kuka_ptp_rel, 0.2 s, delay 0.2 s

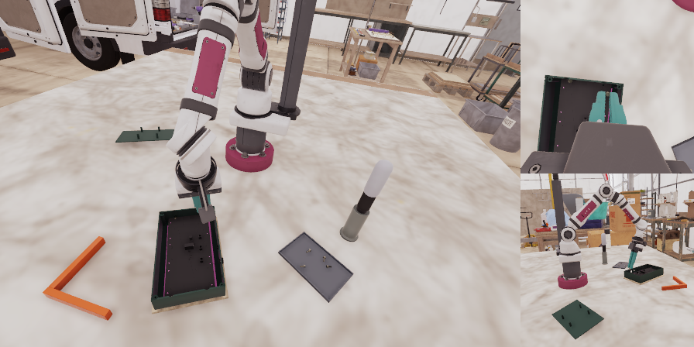R joints -1 40 100 -27 69 137, 341 -23 838, -32 -12 -94, -48 88 5, 6. Camera 697 155 1258, -78 -12 -62, -23 97 10

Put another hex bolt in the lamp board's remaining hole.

PTP_REL {A1 0.20, A2 0.83, A3 0.22, A4 0.20, A5 -1.28, A6 0.48}
GRIP(0.2)
